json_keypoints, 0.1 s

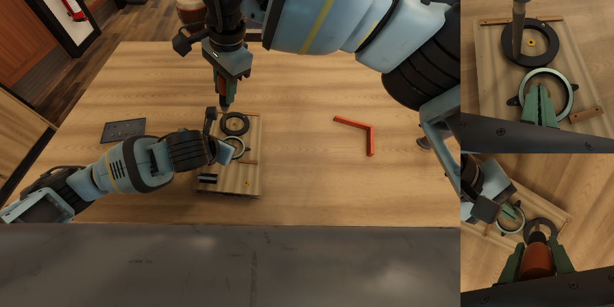R 544 19 197, 6 6 -100, 79 61 8, 37. L 484 15 49, 58 -34 -75, -50 -87 1, 2. Base. Camera 200 0 471, 52 1 -86, 1 -100 0
{"right": {"points": [536.7, 12.3, 316.6, 522.2, 1.7, 194.6, 566.8, 36.2, 199.4]}, "left": {"points": [414.9, 55.2, 138.2, 478.6, 5.5, 48.8, 489.4, 24.4, 48.7]}, "base": [0.0, 0.0, 0.000]}

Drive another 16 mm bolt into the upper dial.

{"right": {"points": [538.3, 12.6, 314.6, 538.5, 13.8, 194.1, 554.5, 26.1, 196.0]}, "left": {"points": [417.9, 56.3, 125.7, 480.0, 10.1, 33.4, 489.8, 27.6, 33.4]}, "base": [0.0, 0.1, 0.000]}
